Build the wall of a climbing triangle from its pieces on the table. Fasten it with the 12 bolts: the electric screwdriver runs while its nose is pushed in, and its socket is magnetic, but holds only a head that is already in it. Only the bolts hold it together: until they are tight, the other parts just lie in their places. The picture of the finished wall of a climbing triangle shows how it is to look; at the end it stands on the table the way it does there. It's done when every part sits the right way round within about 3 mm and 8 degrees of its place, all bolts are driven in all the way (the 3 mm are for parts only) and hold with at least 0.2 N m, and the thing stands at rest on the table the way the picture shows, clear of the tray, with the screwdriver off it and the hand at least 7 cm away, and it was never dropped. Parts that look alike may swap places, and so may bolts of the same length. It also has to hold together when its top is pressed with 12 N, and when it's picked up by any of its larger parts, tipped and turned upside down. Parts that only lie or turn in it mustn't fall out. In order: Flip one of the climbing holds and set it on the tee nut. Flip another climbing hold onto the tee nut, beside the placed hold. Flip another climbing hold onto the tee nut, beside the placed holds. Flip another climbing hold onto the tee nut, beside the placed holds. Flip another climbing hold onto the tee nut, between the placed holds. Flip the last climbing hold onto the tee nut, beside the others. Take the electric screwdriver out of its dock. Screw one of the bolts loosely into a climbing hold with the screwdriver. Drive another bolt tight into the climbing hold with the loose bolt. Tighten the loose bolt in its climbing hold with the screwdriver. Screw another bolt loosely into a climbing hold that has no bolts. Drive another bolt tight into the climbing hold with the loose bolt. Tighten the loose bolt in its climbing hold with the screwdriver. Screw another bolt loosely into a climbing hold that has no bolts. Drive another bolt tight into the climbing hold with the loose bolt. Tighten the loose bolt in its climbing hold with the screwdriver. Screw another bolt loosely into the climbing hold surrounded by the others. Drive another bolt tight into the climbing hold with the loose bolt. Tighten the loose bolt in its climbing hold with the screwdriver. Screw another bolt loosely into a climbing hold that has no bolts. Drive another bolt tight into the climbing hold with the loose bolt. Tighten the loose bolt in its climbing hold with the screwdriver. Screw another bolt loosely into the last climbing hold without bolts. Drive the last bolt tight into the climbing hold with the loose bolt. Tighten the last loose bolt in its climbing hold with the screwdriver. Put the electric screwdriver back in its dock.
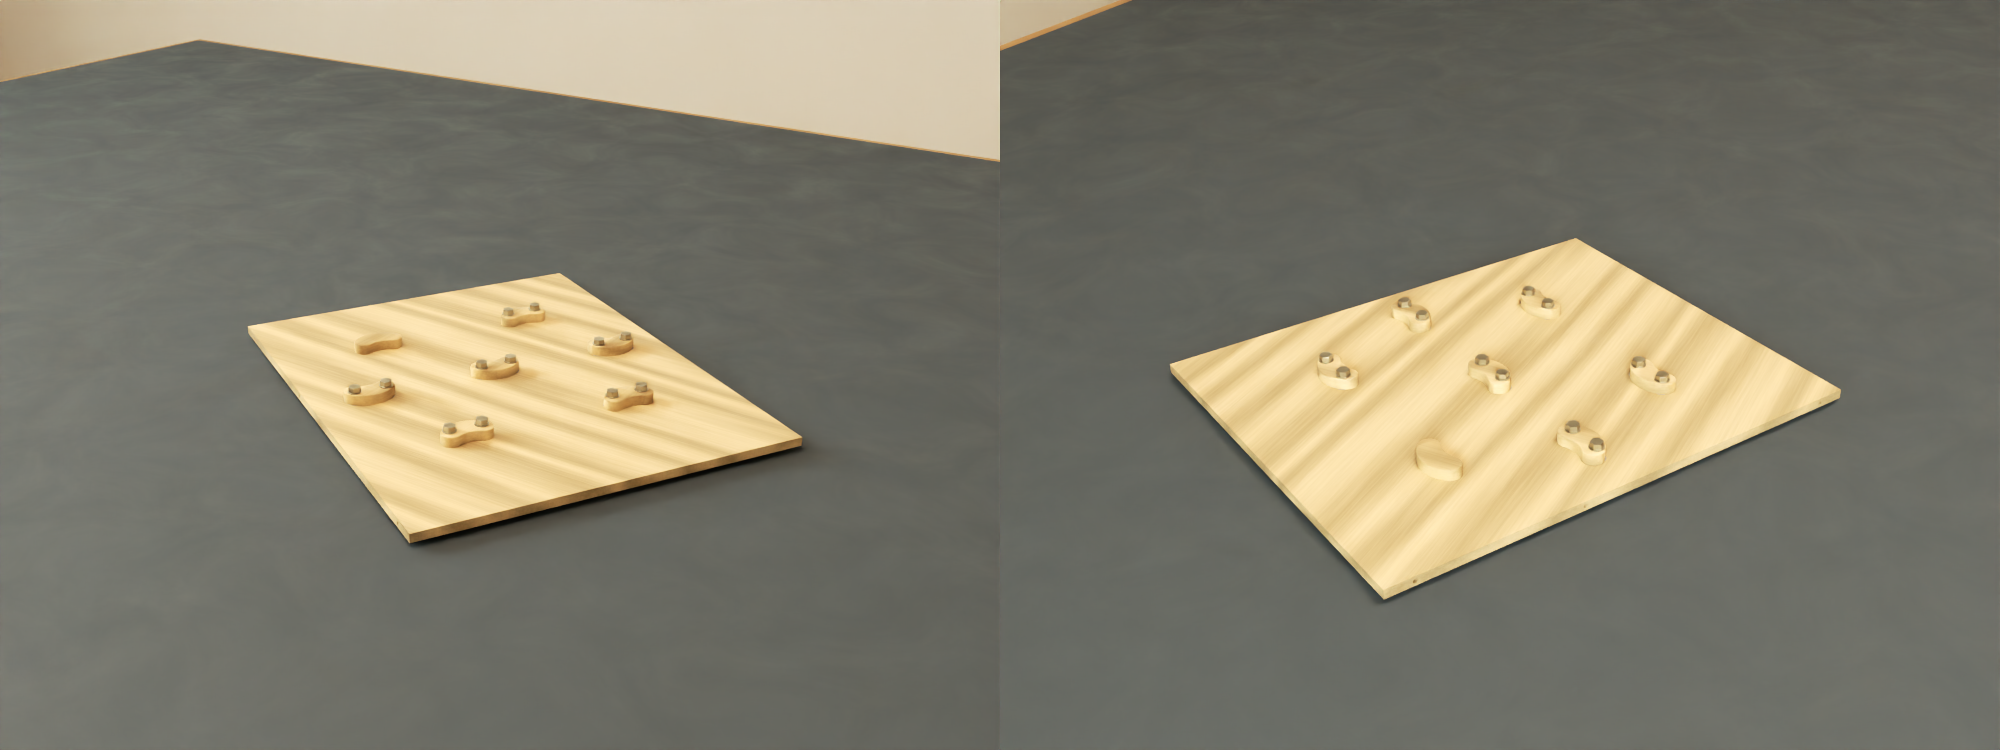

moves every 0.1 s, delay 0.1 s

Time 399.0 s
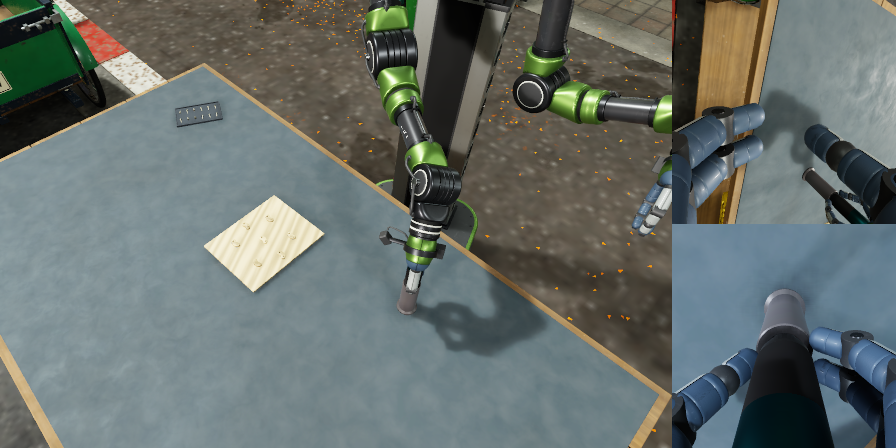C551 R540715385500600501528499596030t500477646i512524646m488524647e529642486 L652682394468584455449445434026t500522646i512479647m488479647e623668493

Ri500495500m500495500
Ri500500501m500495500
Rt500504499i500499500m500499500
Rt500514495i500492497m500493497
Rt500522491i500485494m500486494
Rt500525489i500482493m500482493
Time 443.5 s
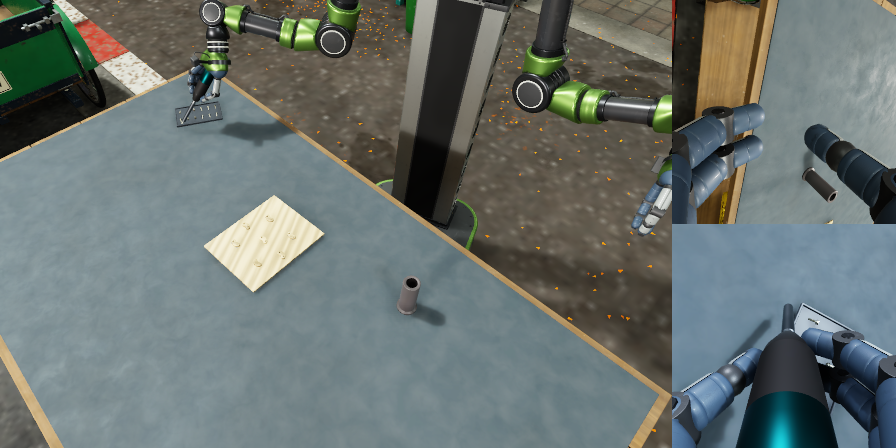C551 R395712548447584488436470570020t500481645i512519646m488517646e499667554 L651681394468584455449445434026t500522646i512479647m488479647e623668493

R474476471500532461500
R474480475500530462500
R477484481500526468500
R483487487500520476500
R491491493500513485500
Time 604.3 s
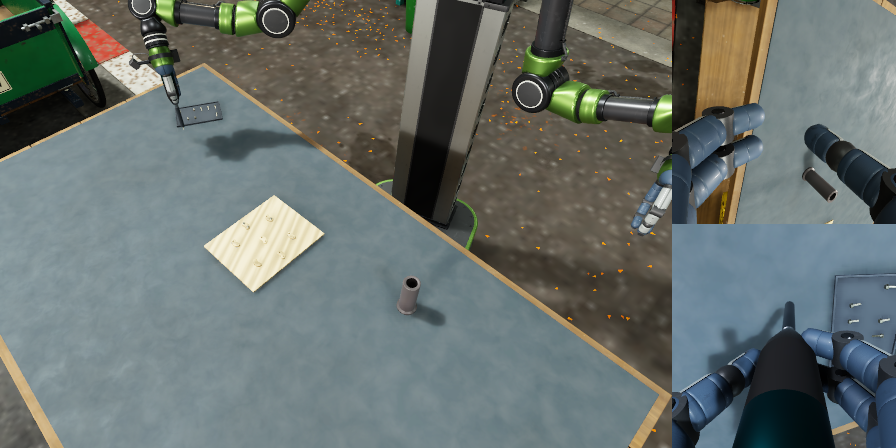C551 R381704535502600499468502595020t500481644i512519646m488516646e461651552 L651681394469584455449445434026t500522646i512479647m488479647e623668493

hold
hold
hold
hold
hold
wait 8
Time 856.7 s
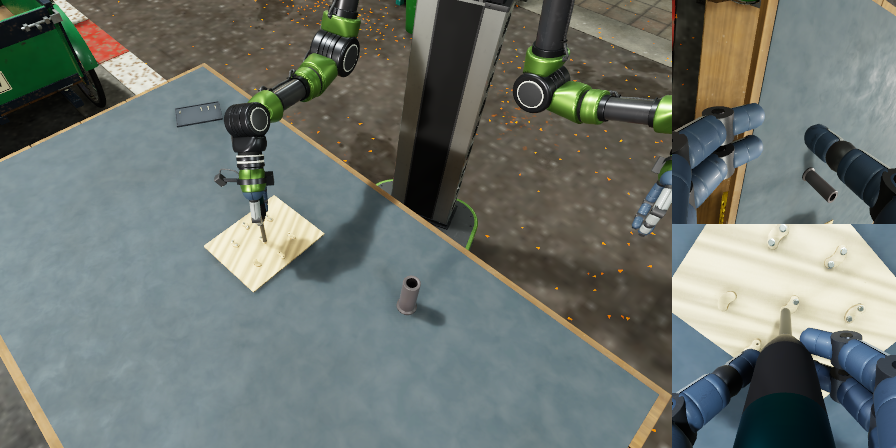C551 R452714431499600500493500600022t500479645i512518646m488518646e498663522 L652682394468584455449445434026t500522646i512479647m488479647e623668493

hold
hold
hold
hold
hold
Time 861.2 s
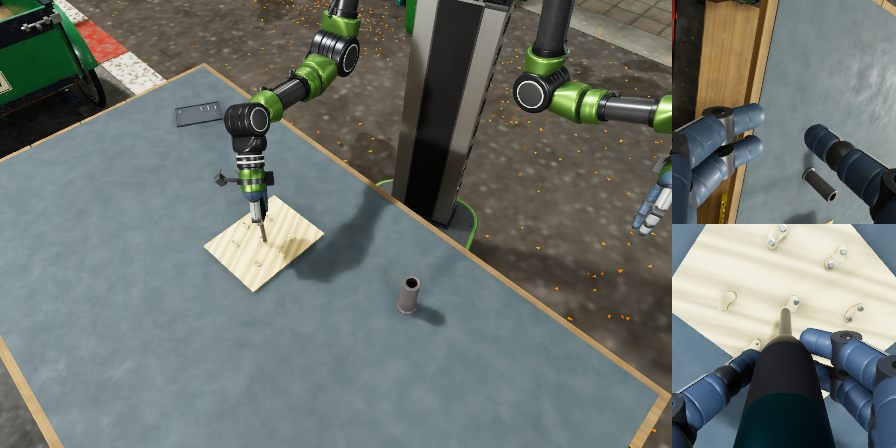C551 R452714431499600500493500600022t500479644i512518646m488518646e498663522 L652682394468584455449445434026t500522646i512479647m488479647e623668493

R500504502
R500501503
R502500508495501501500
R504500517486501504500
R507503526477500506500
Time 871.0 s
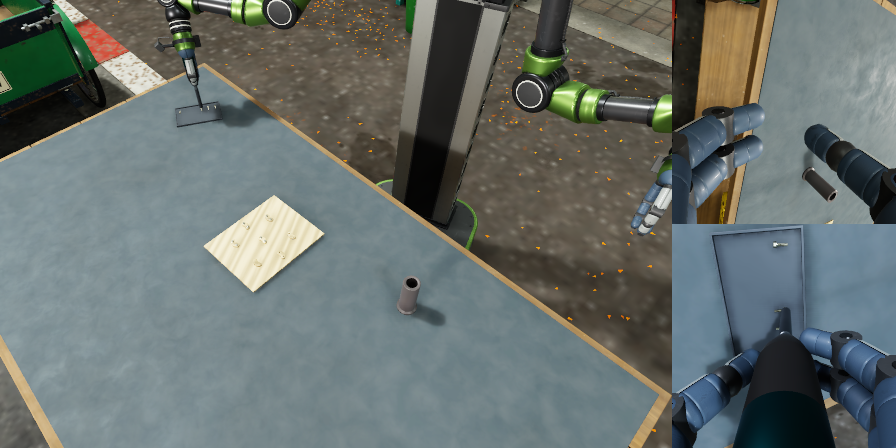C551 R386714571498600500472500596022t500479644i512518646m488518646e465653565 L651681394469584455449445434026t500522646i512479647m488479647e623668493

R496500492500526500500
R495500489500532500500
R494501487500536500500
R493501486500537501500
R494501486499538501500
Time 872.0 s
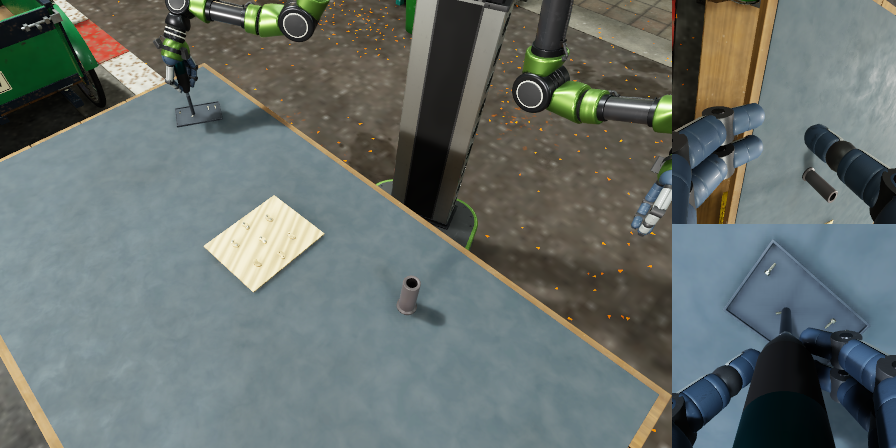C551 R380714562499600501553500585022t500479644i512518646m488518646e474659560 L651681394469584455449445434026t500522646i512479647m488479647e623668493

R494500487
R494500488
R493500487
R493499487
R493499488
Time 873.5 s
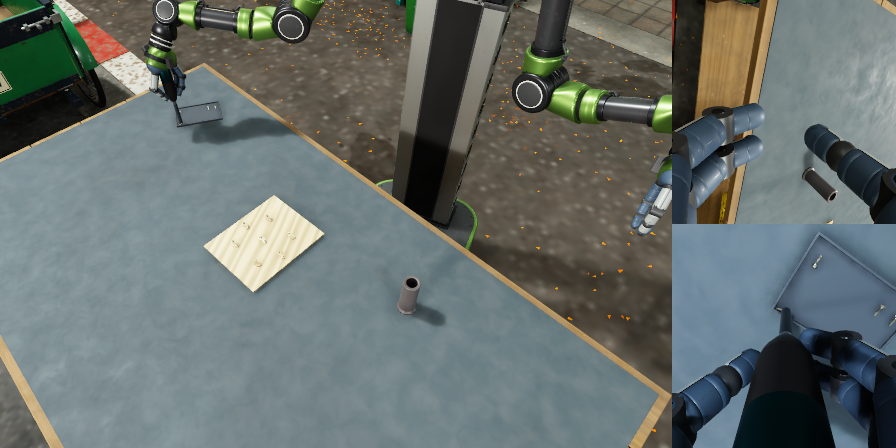C551 R373713551499600501560500580022t500479644i512518646m488518646e471657556 L651681394469584455449445434026t500522646i512479647m488479647e623668493

R514494498505485511500
R520496497508475517500
R527498498511468521500
R531500499513462525500
R533502502514459527500
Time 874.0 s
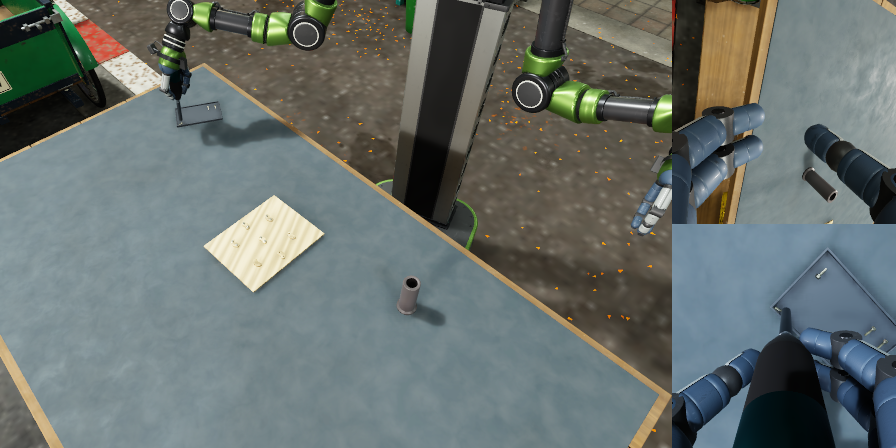C551 R379712550480598507537501593022t500479644i512518646m488518646e480662554 L651681394469584455449445434026t500522646i512479647m488479647e623668493

R534505504515458527500
R532508507514458527500
R530511511514459527500
R527513514513460526500
R524516517513461526500
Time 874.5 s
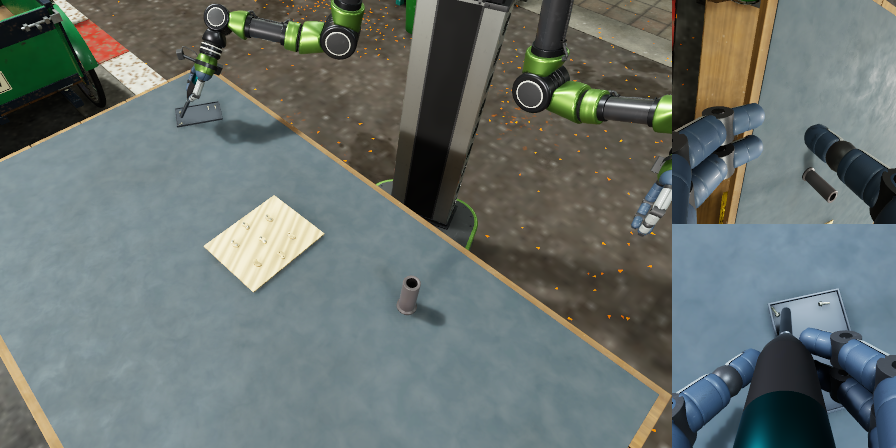C551 R390715553443582504485485598022t500479644i512518646m488518646e502668553 L651681394469584455449445434026t500522646i512479647m488479647e623668493

R520517519513462525500t500520493
R517519521513463524500
R513519522513464524500
R510521524513465523500
R507521525513465522500
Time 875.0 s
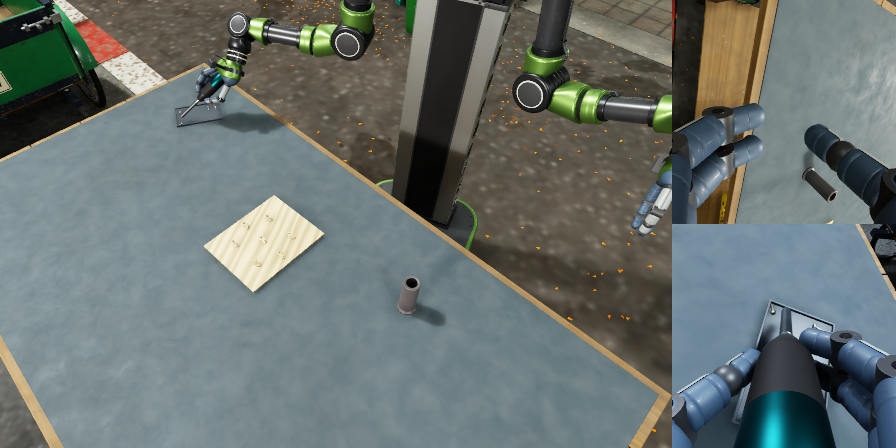C551 R397721560422560482450458576022t500479645i512518646m488518646e510669553 L651681394468584455449445434026t500522646i512479647m488479647e623668493

R505520525512466522500
R503516523511470519500
R501513518509475516500
R500508513506483511500
R500504507504490506500
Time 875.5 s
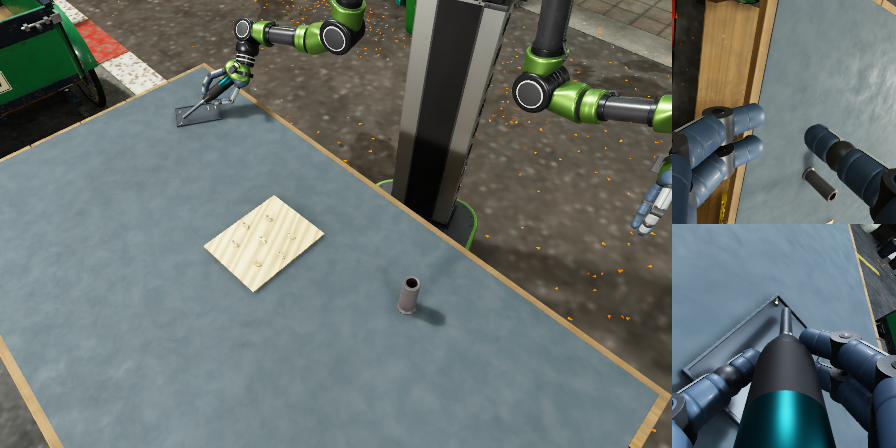C551 R398728568421544457440434544022t500479645i512518646m488518646e503668558 L651681394468584455449445434026t500522646i512479647m488479647e623668493

hold
hold
Rm500480491
hold
hold
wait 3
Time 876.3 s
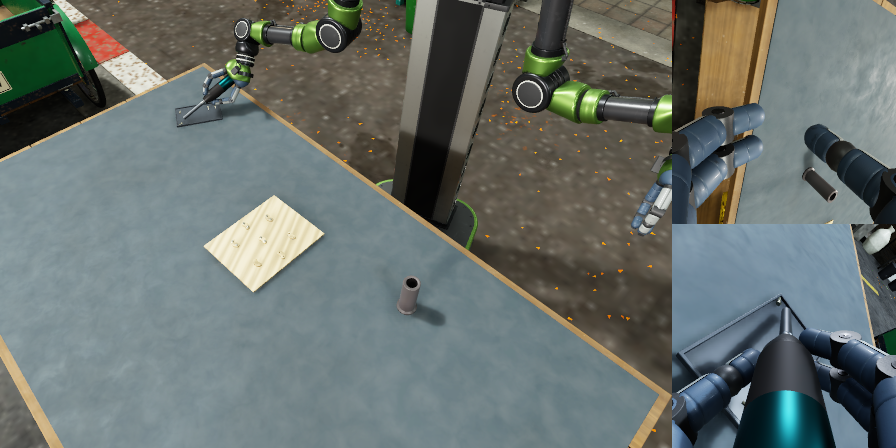C551 R398729569422542454440431539022t500479645i512518646m488518646e501667560 L651681394468584455449445434026t500522646i512479647m488479647e623668493

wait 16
R501499499
R502500497
R502502494
R502503492
R501503493
R499503495
R498502497
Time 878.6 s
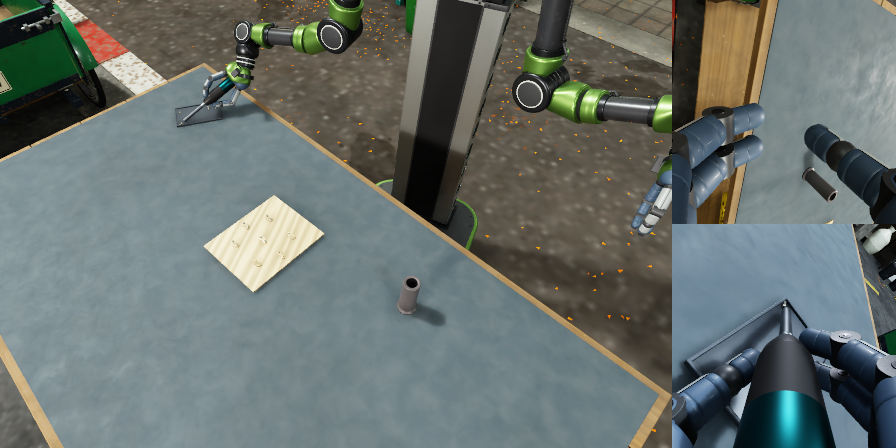C551 R398730566422542454439431539022t500479645i512518646m488518646e502668559 L651681394468584455449445434026t500522646i512479647m488479647e623668493

R496501498
R496500498
R497499498
R498499497
R499499497
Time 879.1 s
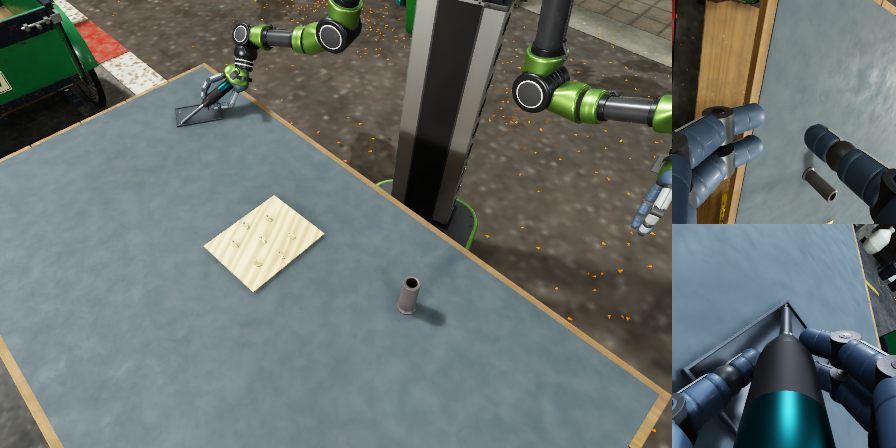C551 R397731565422542454440430539022t500479645i512518646m488518646e501667559 L651681394468584455449445434026t500522646i512479647m488479647e623668493

R499499497
R500500497
R500500498494503497500
R500500499485507492500
R500500500475513485500
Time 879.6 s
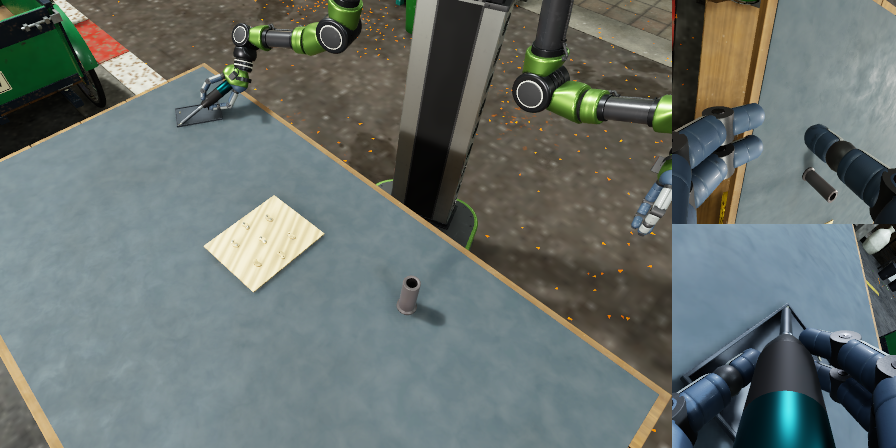C551 R396731564422542454440431540022t500479645i512518646m488518646e501667559 L651681394468584455449445434026t500522646i512479647m488479647e623668493

R500499500467517480500
R500499500462520477500
R499499500459522475500
R500499500458522475500
R500499500458522475500
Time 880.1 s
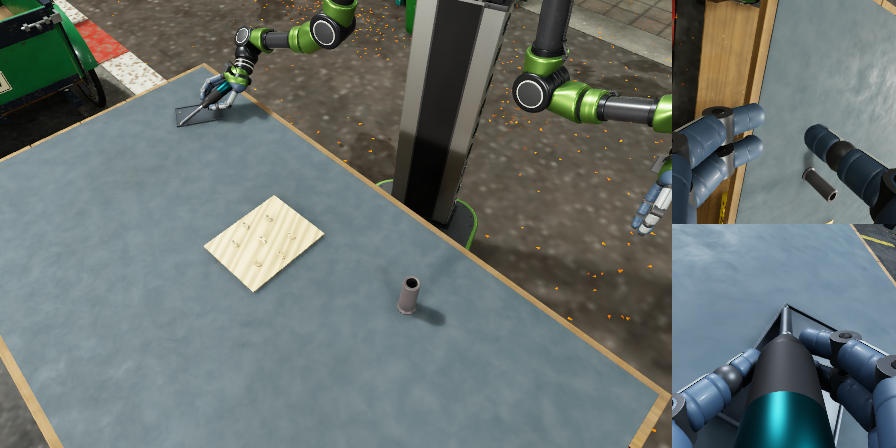C551 R396731564421541454441469574022t500479645i512518646m488518646e496666563 L651681394468584455449445434026t500522646i512479647m488479647e623668493

R500499499458522475500
R500499499458522475500
R500499499458522475500
R500499500459522475500
R500499500464519478500
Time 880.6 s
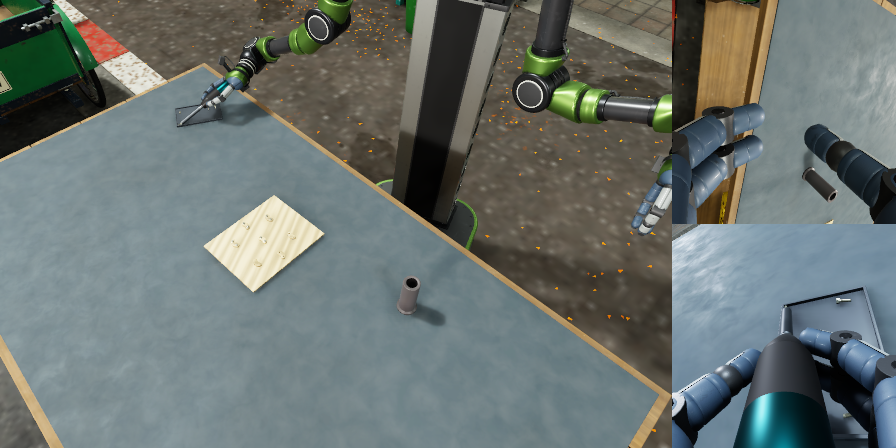C551 R396731564421541455467533588022t500479645i512518646m488518646e493665566 L651681394468584455449445434026t500522646i512479647m488479647e623668493

R501499500471515482500
R502500501484508490500
R503500501498501499500
R502500501514493508500
R502500501527486515500
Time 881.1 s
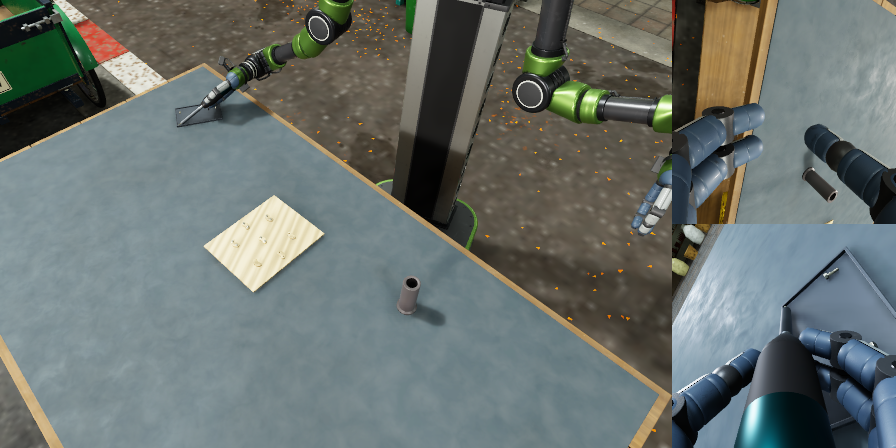C551 R396731564421541455492566575022t500479645i512518646m488518646e494665566 L651681394468584455449445434026t500522646i512479647m488479647e623668493

R500499501533482519500
R499499500534481519500
R499499500532482518500
R498499499531483518500
R499499500533482519500
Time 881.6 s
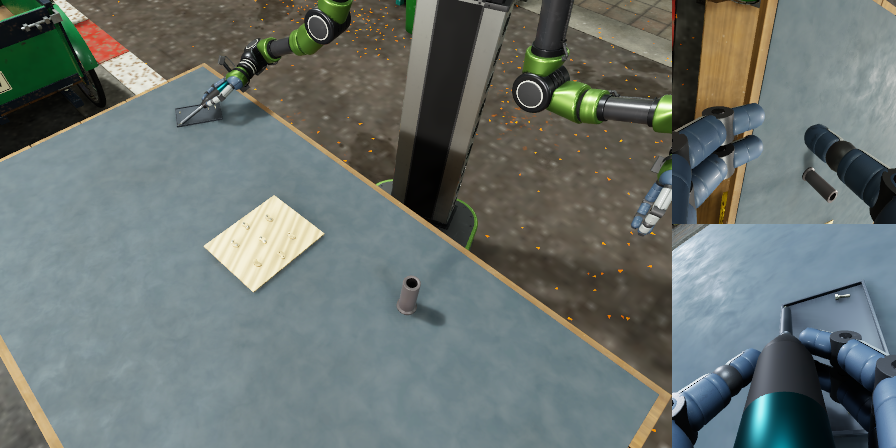C551 R396731564421541455464528589022t500479645i512518646m488518646e493665566 L651681394468584455449445434026t500522646i512479647m488479647e623668493

R500500500536480520500
R501500500539478522500
R501500500540478523500
R500499501541477524500
R501499501541478523500
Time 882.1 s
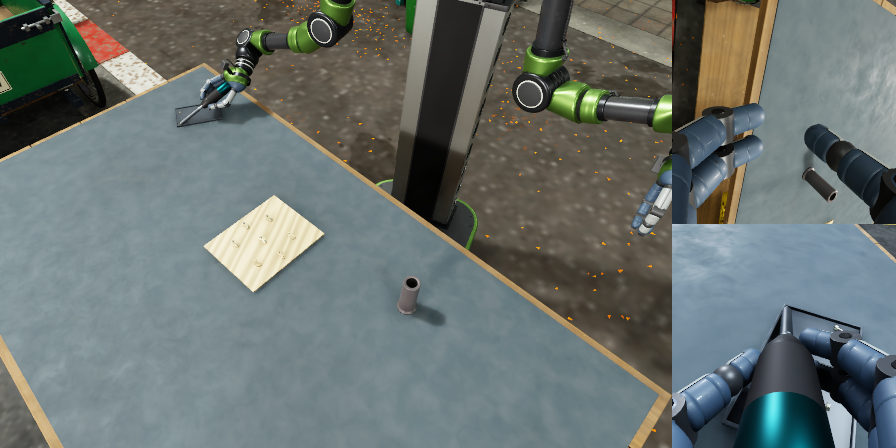C551 R396731564421541454441473577022t500479645i512518646m488518646e495666563 L651681394468584455449445434026t500522646i512479647m488479647e623668493

R501497502535481520500
R501496502526486514500
R502494503515492509500
R502492503508496504500t500520492
R503491502503499501500m500481492
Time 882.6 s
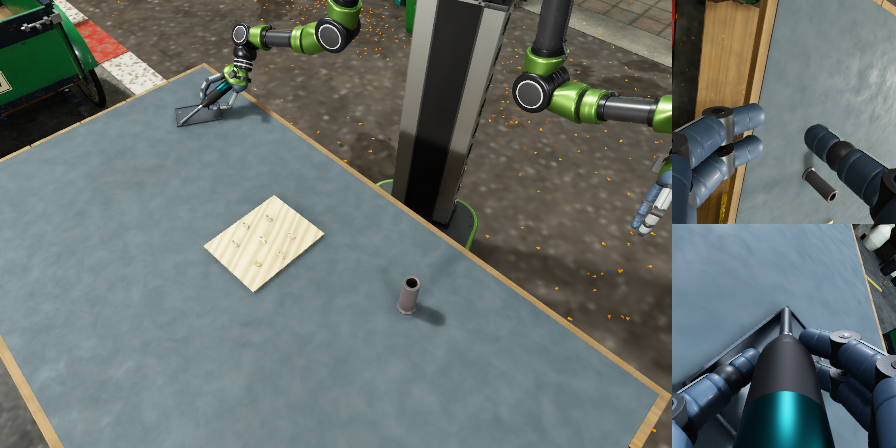C551 R396730564422542453439432542022t500479645i512518646m488518646e500667559 L651681394469584455449445434026t500522646i512479647m488479647e623668493

R504488500501501498500
R504484496500505494500
R505478490500509488500
R504473482500515482500
R502470476500520476500
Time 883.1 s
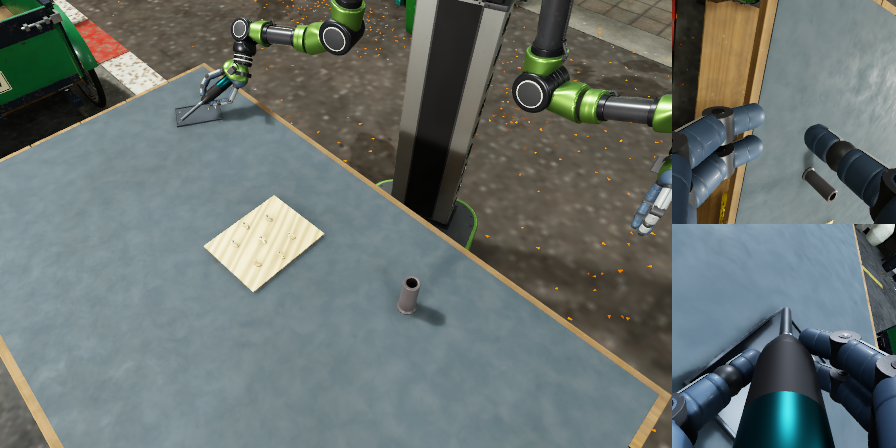C551 R398726563423546457438434541022t500479645i512518646m488518646e504668557 L651681394469584455449445434026t500522646i512479647m488479647e623668493

R499469471500523472500
R496469468500525469500
R492470467500527467500
R488470467500528465500
R483472468500529464500
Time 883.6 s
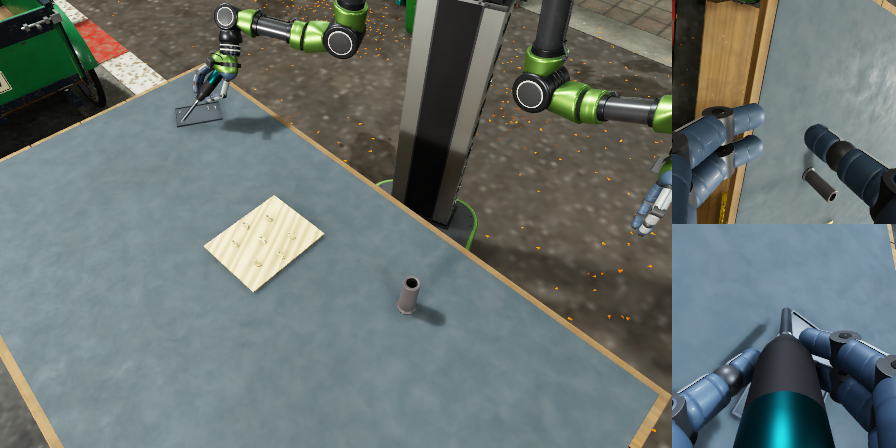C551 R397715553434572478433458561022t500479645i512518646m488518646e504668554 L651682394469584455449445434026t500522646i512479647m488479647e623668493

R477473470500531462500
R474476472500531461500
R473479474500531461500
R476483479500528466500
R481487484500523472500
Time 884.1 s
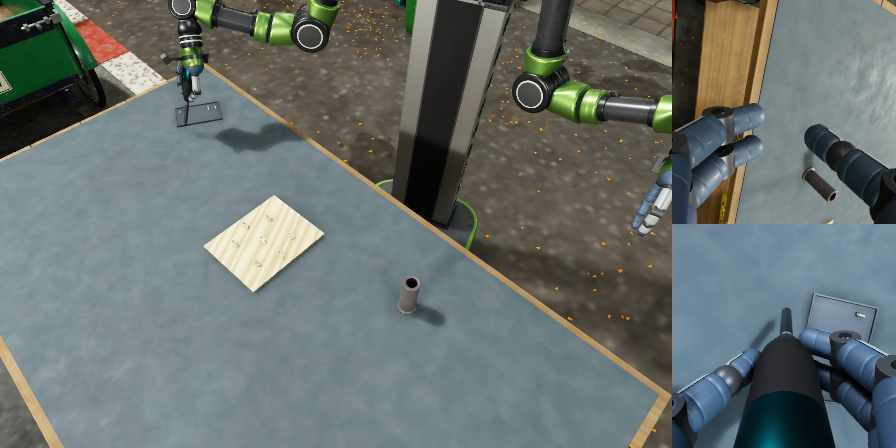C551 R388707542473596497450489586022t500479645i512518646m488518646e479662553 L651681394468584455449445434026t500522646i512479647m488479647e623668493

R488491491500515481500
hold
hold
R501497500
R501497500499501501500
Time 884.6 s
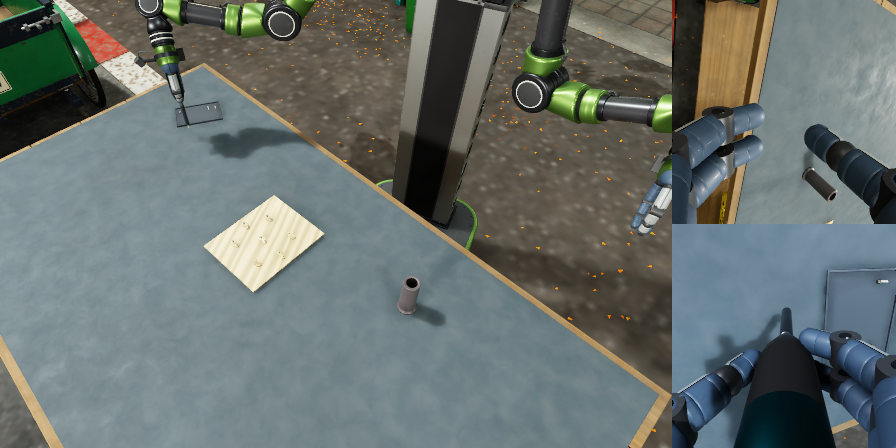C551 R383705538499600500467500595022t500479645i512518646m488518646e464654552 L651681394469584455449445434026t500522646i512479647m488479647e623668493

hold
hold
hold
R501498501500500500500
hold
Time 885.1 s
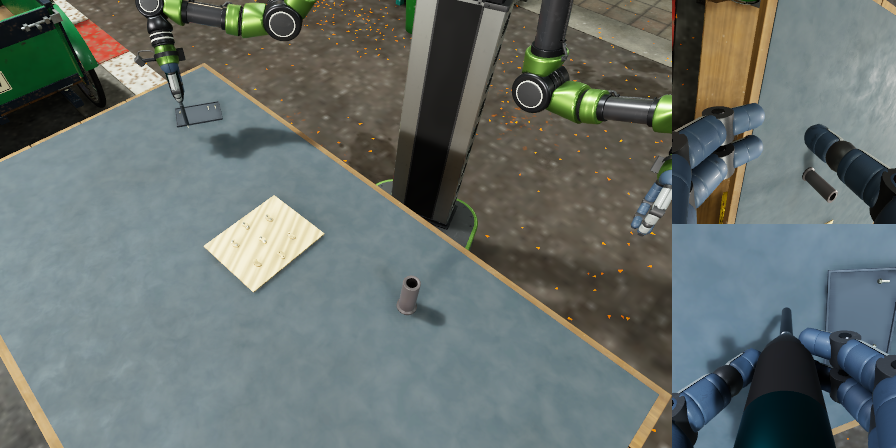C551 R383704537498600499468500595022t500479645i512518646m488518646e465654552 L651681394469584455449445434026t500522646i512479647m488479647e623668493

hold
hold
hold
hold
hold
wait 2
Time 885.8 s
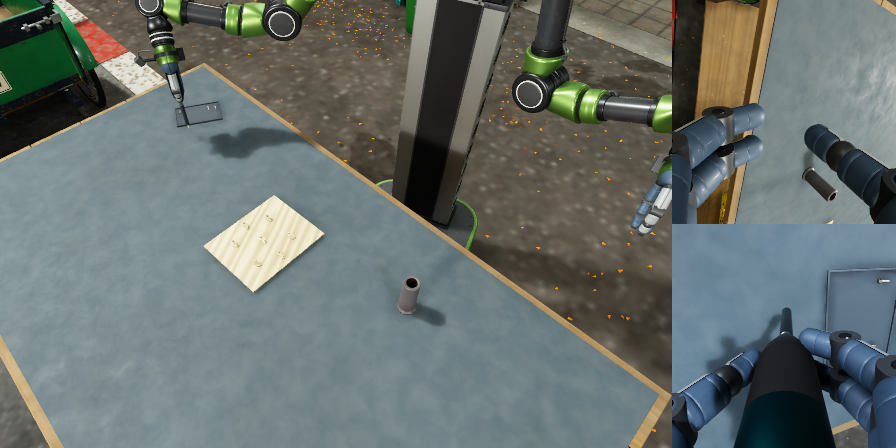C551 R383704538499600499468500595022t500479645i512518646m488518646e464654552 L651681394469584455449445434026t500522646i512479647m488479647e623668493

hold
hold
hold
hold
hold
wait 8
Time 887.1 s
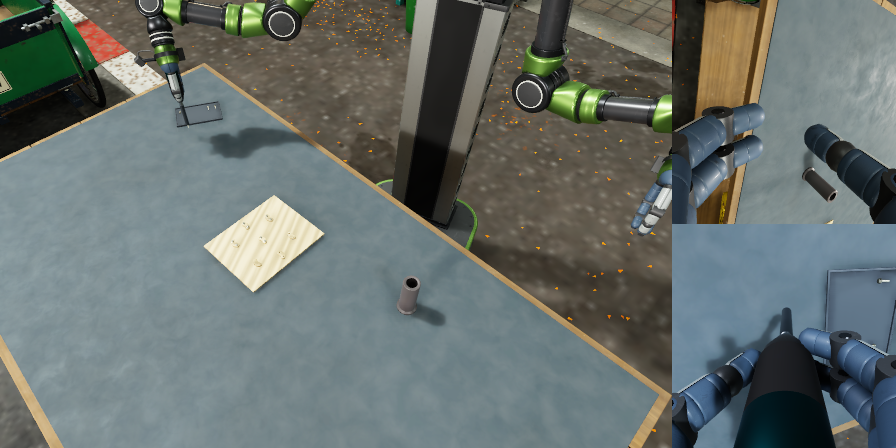C551 R383704538499600499468500595022t500479645i512518646m488518646e464654552 L651681394469584455449445434026t500522646i512479647m488479647e623668493

hold
hold
hold
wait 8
R504498497
R509498491
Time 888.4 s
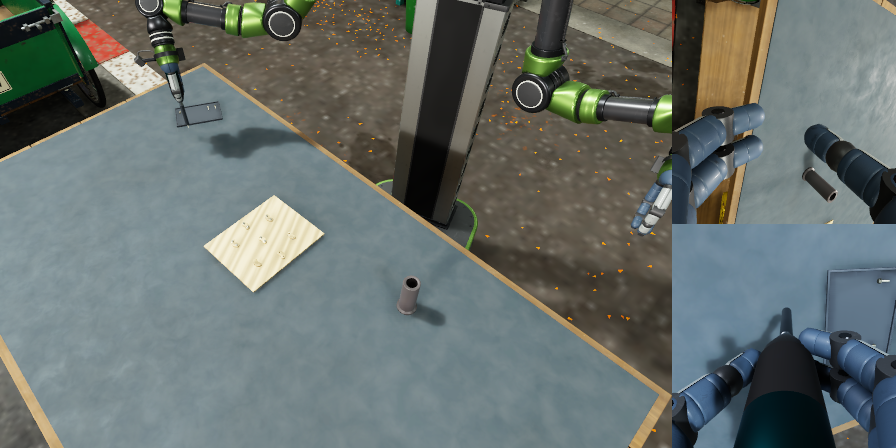C551 R383704538499600499468500595022t500479645i512518646m488518646e464654552 L651681394469584455449445434026t500522646i512479647m488479647e623668493

R519498481500501500500
R530499470500502500500
R538499460500503500500
R544500453500504500500
R546499449500504500500
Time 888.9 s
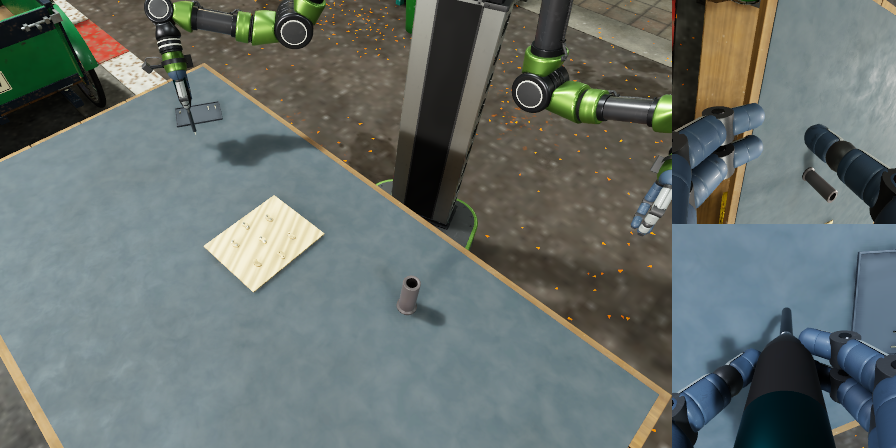C551 R392704528499600499470500595022t500479645i512518646m488518646e471658550 L651681394469584455449445434026t500522646i512479647m488479647e623668493

R548497447500504500500
R549497446499504500500
R549498446499504500500
R549500447499504500500
R548500447499504500500
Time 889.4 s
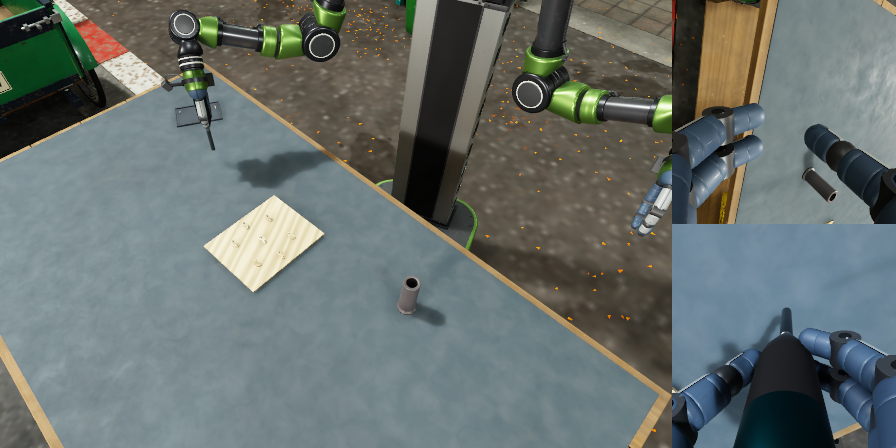C551 R410704507498600500475500597022t500479645i512518646m488518646e487664544 L651681394469584455449445434026t500522646i512479647m488479647e623668493

R548500447499504500500
R548499447499504500500
R548499448499504500500
R548498449499504500500
R548498449499504500500
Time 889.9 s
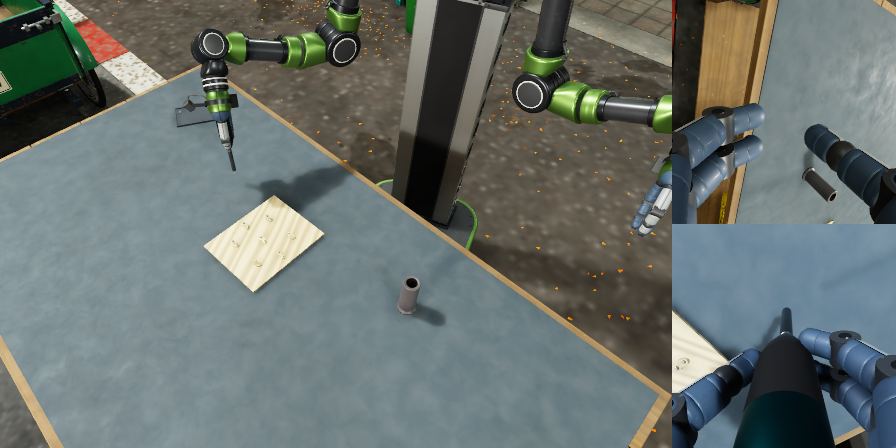C551 R428705486498600500481500598022t500479645i512518646m488518646e499667543 L651682394469584455449445434026t500522646i512479647m488479647e623668493

R549498448499504500500
R549499448499504500500
R549499448499504499500
R548499449499504499500
R548498448499504500500
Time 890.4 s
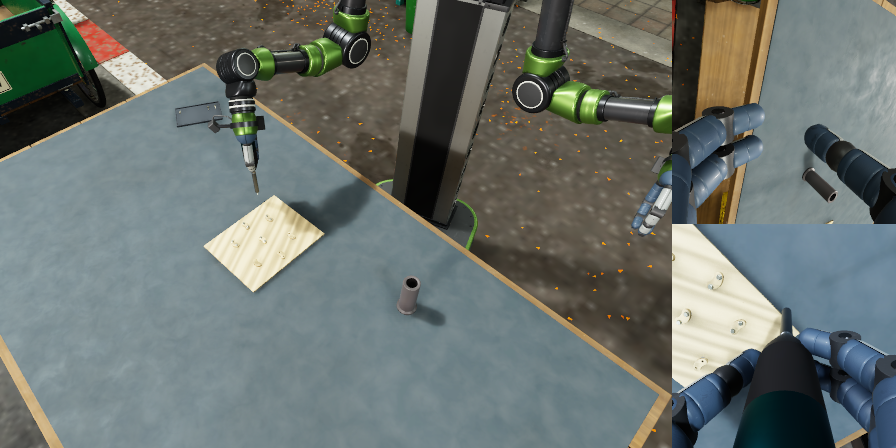C551 R446705465498600500486500599022t500479645i512518646m488518646e506668541 L651682394469584455449445434026t500522646i512479647m488479647e623668493

R548498448499504500500
R548498448499504500500
R546500451499504500500
R542502455
R534503463499503500500
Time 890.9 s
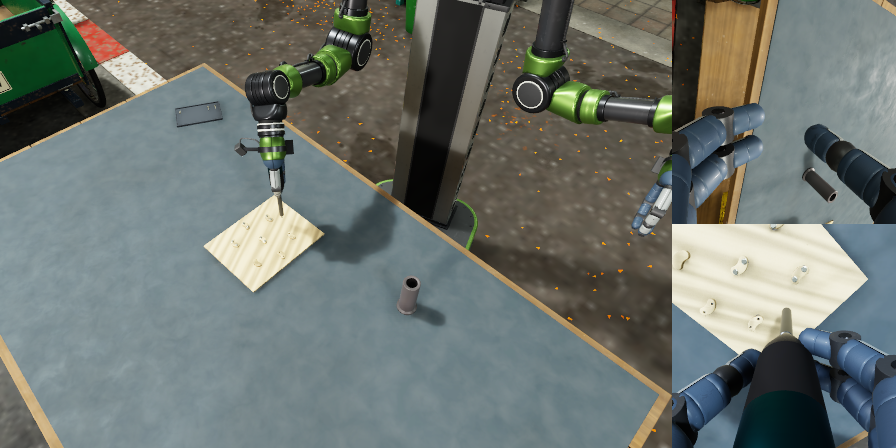C551 R464705445498600500492500600022t500479645i512518646m488518646e507668536 L651682394469584455449445433026t500522646i512479647m488479647e623668493

R525504474
R515504485
R508502493
hold
hold
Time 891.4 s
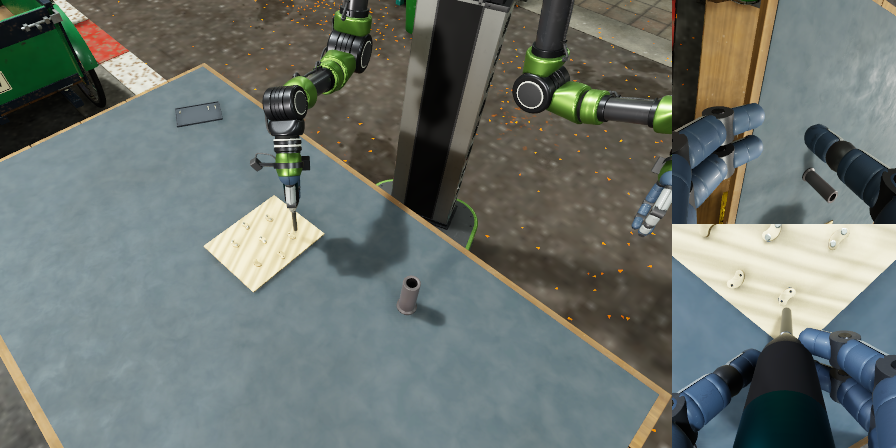C551 R472707436498600499494501600022t500479645i512518646m488518646e507667532 L651682394468584455449445434026t500522646i512479647m488479647e623668493

hold
hold
hold
hold
hold
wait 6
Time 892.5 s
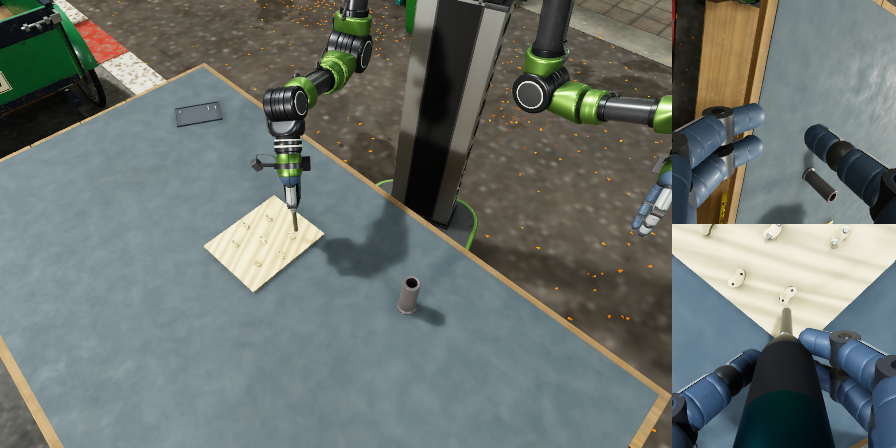C551 R472707435498600499494501600022t500479645i512518646m488518646e507667532 L651682394468584455449445434026t500522646i512479647m488479647e623668493

hold
hold
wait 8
R499500500
R497501500
R496502499
